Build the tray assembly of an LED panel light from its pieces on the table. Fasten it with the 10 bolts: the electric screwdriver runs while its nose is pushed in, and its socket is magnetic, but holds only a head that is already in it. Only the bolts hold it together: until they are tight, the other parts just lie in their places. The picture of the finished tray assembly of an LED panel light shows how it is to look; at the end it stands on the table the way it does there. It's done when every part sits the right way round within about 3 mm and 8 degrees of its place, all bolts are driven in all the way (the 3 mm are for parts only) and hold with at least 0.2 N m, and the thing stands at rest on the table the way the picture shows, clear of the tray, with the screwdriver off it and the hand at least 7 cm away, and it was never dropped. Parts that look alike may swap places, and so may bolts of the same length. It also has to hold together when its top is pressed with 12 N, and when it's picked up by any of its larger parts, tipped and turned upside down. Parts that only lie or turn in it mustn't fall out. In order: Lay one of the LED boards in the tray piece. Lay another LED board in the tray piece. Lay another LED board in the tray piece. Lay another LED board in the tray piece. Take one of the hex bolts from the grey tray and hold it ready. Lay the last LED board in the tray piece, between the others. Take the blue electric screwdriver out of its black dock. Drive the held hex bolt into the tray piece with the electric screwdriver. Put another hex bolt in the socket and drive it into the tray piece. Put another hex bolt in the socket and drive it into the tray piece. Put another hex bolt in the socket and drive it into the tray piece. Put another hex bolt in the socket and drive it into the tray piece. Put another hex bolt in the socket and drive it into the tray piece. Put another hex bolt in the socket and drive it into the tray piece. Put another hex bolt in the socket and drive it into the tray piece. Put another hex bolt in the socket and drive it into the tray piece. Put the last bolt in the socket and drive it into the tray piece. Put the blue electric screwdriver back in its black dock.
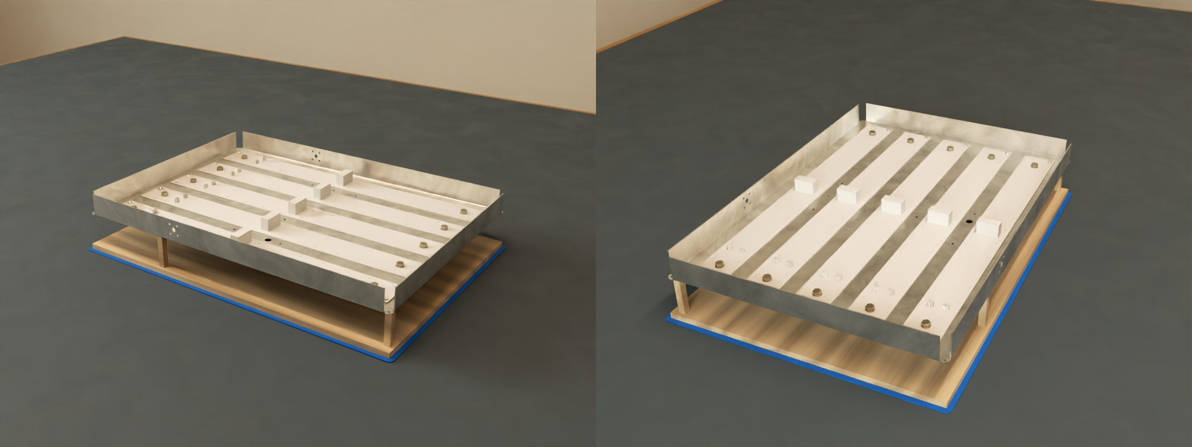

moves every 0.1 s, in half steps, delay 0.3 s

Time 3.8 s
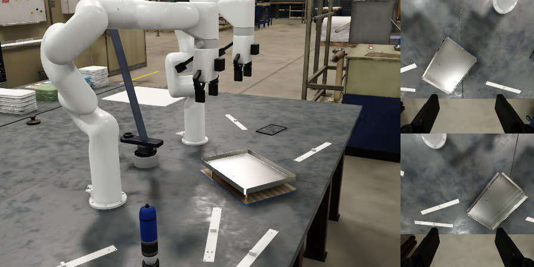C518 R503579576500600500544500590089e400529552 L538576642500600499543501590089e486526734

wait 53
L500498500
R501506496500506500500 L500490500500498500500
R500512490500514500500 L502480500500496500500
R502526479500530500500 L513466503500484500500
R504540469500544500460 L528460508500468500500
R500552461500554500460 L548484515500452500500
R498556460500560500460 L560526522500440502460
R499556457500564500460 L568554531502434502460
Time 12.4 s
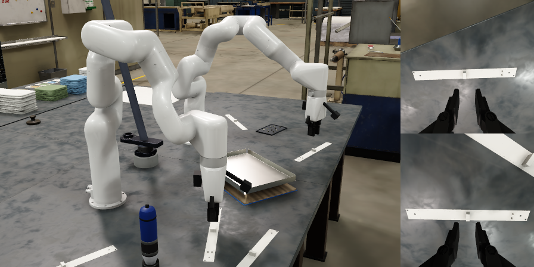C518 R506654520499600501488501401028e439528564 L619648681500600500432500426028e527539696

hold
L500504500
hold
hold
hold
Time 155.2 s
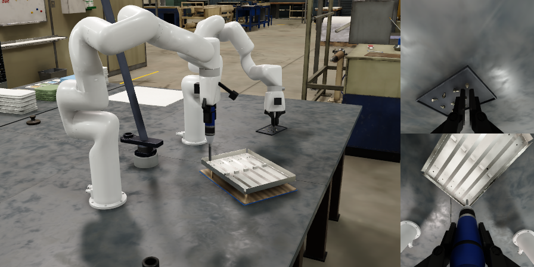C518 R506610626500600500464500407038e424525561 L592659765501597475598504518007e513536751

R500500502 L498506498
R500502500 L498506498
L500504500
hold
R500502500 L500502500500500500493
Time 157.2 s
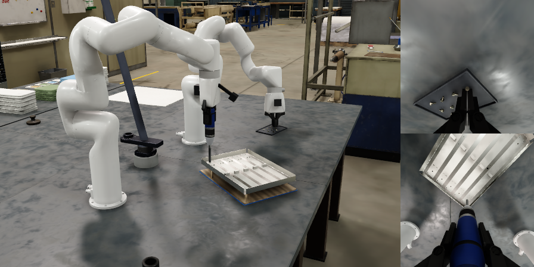C518 R506611626500600500464500407038e424525561 L592661766501597476598504518002e513536752

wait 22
R500500500
R500498500
R500500500
R500504500
hold
R500504500
R500504500
hold
hold
hold
hold
hold
hold
hold
hold
hold
hold
hold
hold
hold
hold
hold
R500504500 L500496500500502502500
R500506498 L500486500502506502500
R500508498 L498468490504518499500
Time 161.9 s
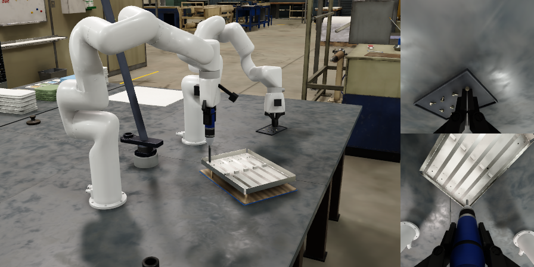C518 R506611626500600500464500407038e424525561 L592661766501597476598504518002e513536752

R500512500 L492454473506534499500
R498512500 L486458450510550500500
R498512500 L480470435510560500500
L476484421510564498500
R498510498 L478486423507564496500
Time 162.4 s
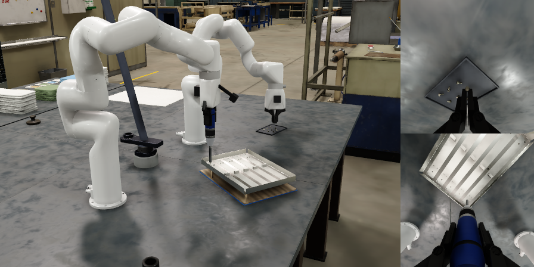C518 R506612626500600500464500407038e425525562 L591653760496598481600503496002e511532745

L480486420507564496500
L480486424507564494500
R498508498 L478486423507566494500
L478488425507564493500
L478488425504564491500
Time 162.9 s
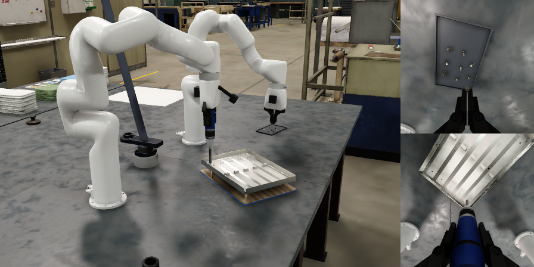C518 R506613626500600500464501407038e425525562 L585649740492599492581502442002e506527729

L477490419504564491500e453500412
R498508498 L480490422504562489500
L484490424503564485500
L487488425501564484500
R498510498 L488488423500562482500
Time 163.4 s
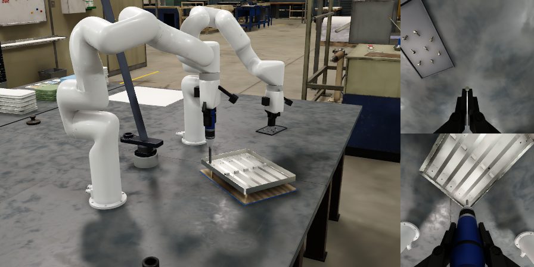C518 R506613626500600501464501407038e425525562 L579646720498600501536502407002e495526707

L486486421498562482500
L482484422496564480500
L483484426494562481500
L482488424492560481500
L482490424488560480500
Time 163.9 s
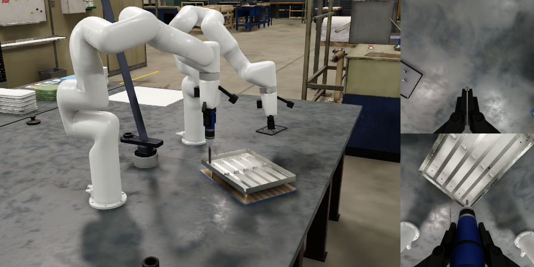C518 R506613626500600501464500407038e425525562 L575643700515599498479501402002e478528701

R498512498 L481492428484562481500e483496538
L481492428482562483500
L483488428482562483500
L481490428479560486500
L481488426477560486500
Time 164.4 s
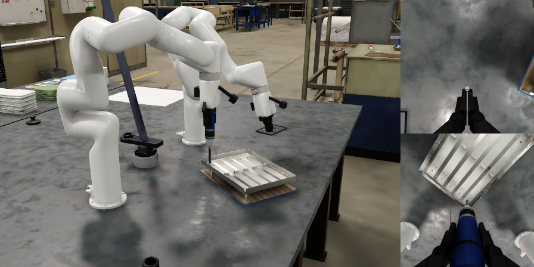C518 R506613627500600500464500407038e425525562 L571640680526594476431501428002e471528709

L478488425475560489500
R498514498 L476486421474562491500
L476486425471560496500
L478486425469560498500
L481486426469562500500
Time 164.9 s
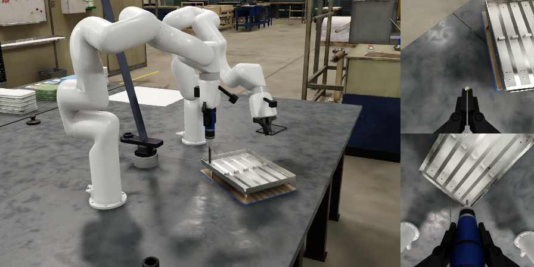C518 R506613627500600500464500407038e425525562 L565637661515583447404501473002e477526716

R496514499 L482486430470560502500
L482484430471560506500
L478486431471560510500
L478486435472558514500
L479490445477554515500
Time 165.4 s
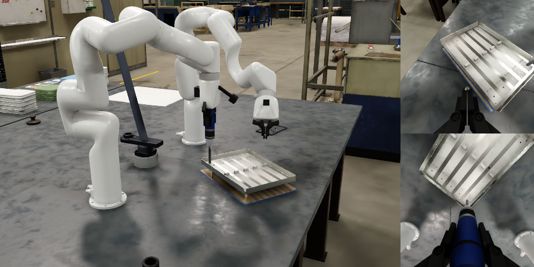C518 R506613627500600500464500407038e425525562 L560633642481567428403501526002e496525714

L483492459482544514500
L488496470488532511500
L494498483493516506500
hold
hold
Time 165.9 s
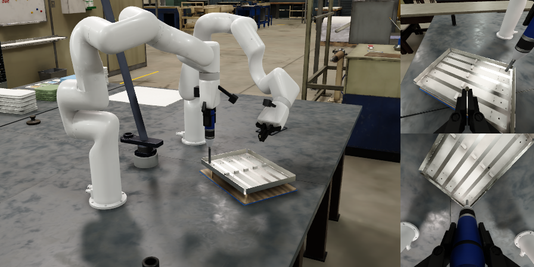C518 R505613627500600500464500407038e425525562 L555631629445550432422500563002e518531709

L500500502
hold
hold
L500500500
hold
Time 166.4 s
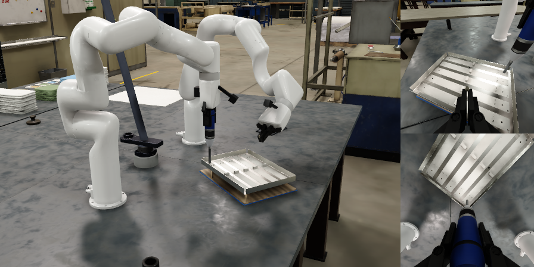C518 R506613627500600500464500407038e425525563 L555631628444548433424501565002e519531709

hold
hold
hold
hold
hold
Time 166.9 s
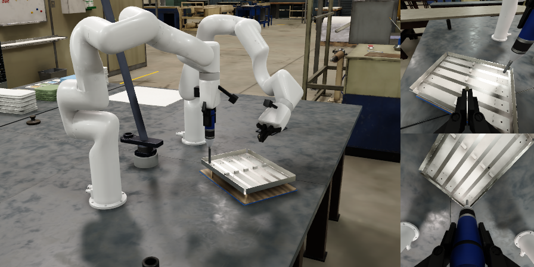C518 R505613627500600500464500407038e425525563 L555631628444548433424501565002e519531709

hold
hold
hold
hold
hold
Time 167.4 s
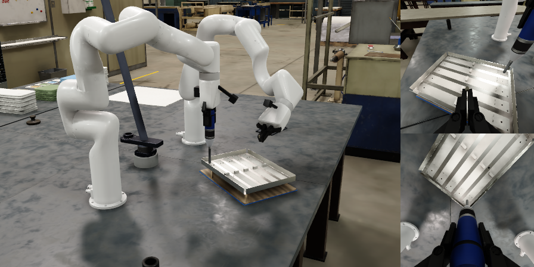C518 R505613627500600500464500407038e425525563 L555631628444548433424501565002e519531709

hold
R497512496
R499510496
R501506496
R502502498
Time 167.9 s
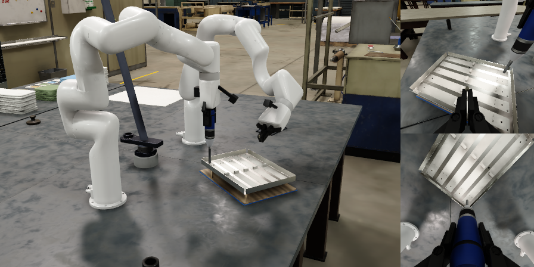C518 R505613627500600500464500407038e425525562 L555631628444548433424501565002e519531709

R500498498
R500496498
R499496496
R502496498
hold
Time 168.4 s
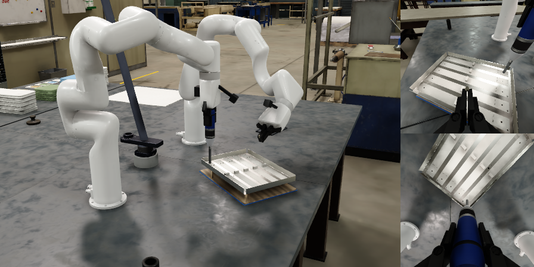C518 R506612626500600501464500407038e424525562 L555631628444548433424501565002e519531709

hold
hold
hold
hold
hold
hold
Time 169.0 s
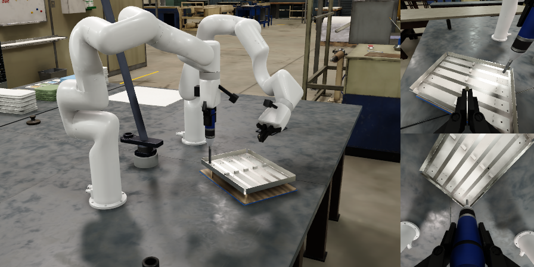C518 R506612626500600501464501407038e424525562 L555631628444548433424501565002e519531709

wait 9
R500498498
hold
R500502498
R500504498 L500500500500502500500
R498506498
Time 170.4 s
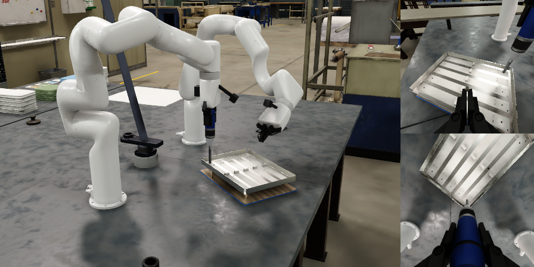C518 R506612626500600501464501407038e424525561 L555631628444548433424501565002e519531709

R498508498
R498508498e505500497
R499508496
hold
hold
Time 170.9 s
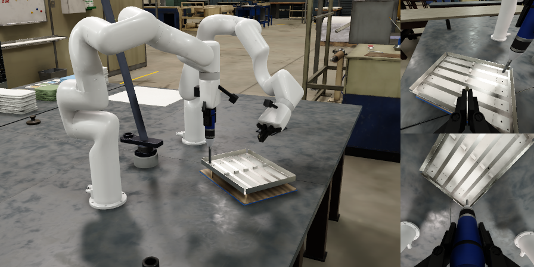C518 R506613626500600501464501407038e425525561 L555631628443548433424501565002e519531709

hold
R498508500
hold
hold
hold
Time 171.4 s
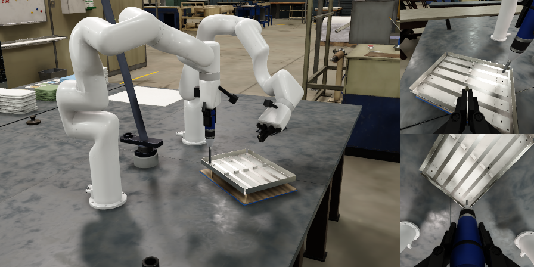C518 R506613626500600502464501407038e425525560 L555631628443548433424501565002e519531709

hold
R498508498
hold
R498508498
R498508498
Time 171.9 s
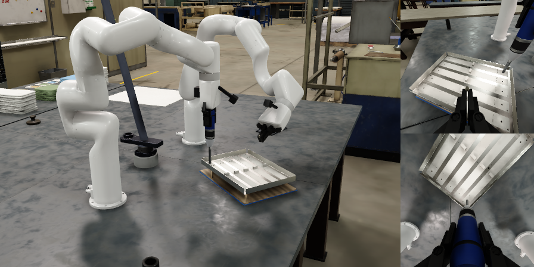C518 R506613626500600501464501407038e425525561 L555631628443548433424501565002e519531709

hold
hold
R498508498
hold
hold
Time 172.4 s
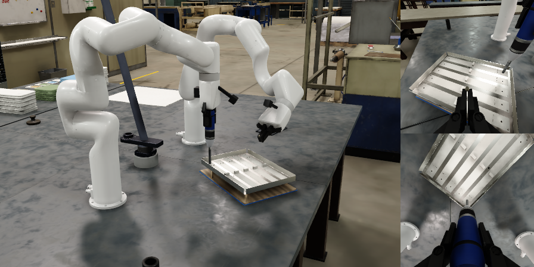C518 R506613626500600501464501407038e425525561 L555631628443548433424501565002e519531709

R498508498
hold
R496508499
hold
R498508498
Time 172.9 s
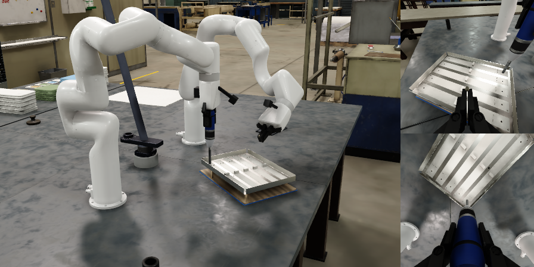C518 R506614626500600501464501407038e425525561 L555631628443548433424501565002e519531709

hold
R500508498
hold
hold
R498508498
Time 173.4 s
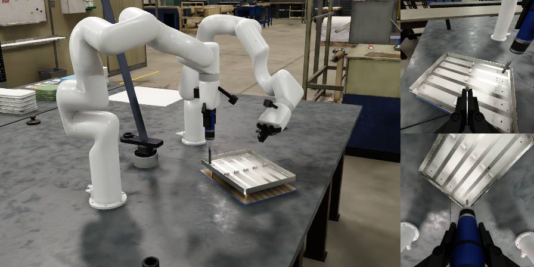C518 R506614626500600501465501406038e425525561 L555631628443548433424501565002e519531709

hold
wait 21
R498500498
R496492499
R498478498
R502464498498504500500
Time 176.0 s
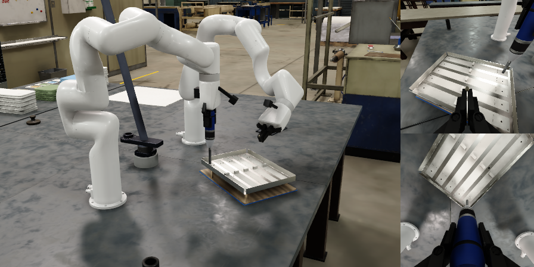C518 R506613626500600501464501407038e425525561 L555631628443548433424501565002e519531709

R516438501496514503500
R532428506498522502500
R548424506500528500500
R556428503500534500500
R559430500500536498500
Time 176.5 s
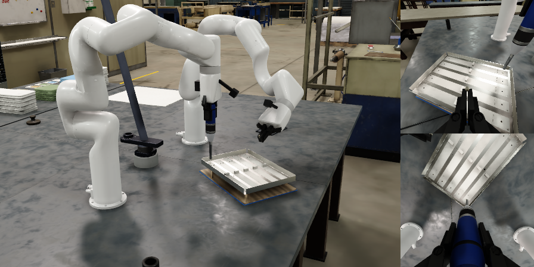C518 R508603626500600500456500410038e425525562 L555631628443548433424501565002e519531709

R561434500500536498500
R562440495500538498500
R560452494500538500500
R560462496500536500500
R559470500500536500500
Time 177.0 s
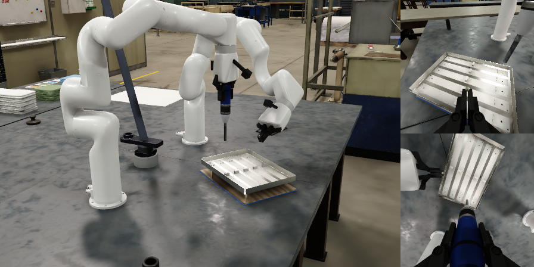C518 R523587626500600500430500429038e429525576 L555631628443548433424501565002e519531709

R556480503500536498500e536524564
R559484500500538498500
R559490498500538498500
R561494498500536500500
R558498496500536500500
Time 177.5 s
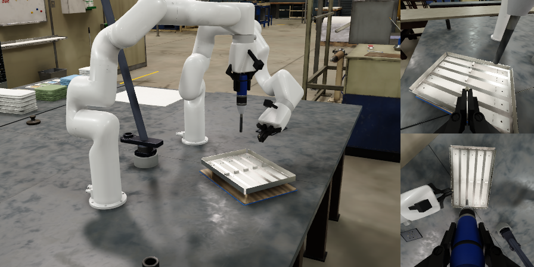C518 R538580626500600500410500456038e439531593 L555631628443548434424501565002e519531709

R553502497500534500500
R535510501500522498500
R518516498500510498500
R506512501
L500498500
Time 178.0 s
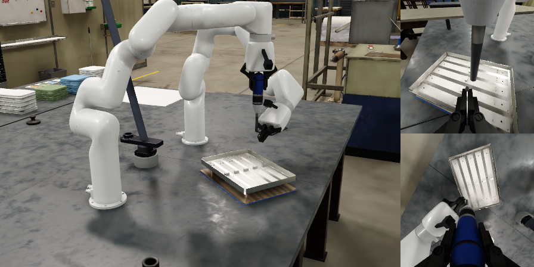C518 R552581625499600500401499484038e452540601 L555631628443548434424501565002e519531709

R500496500
hold
hold
hold
hold
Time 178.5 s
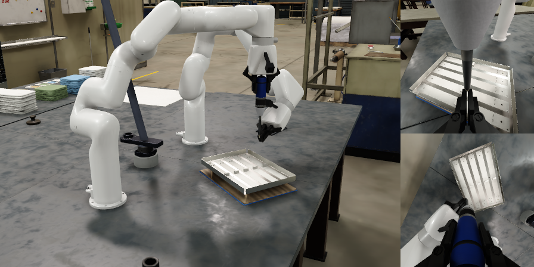C518 R552583625500600499401500485038e452540601 L555630628443548433424501565002e519531709

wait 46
R500500498
R502502498
R502504498
R502502498
R500502498
R498502498500496500500
R496502501500490500500
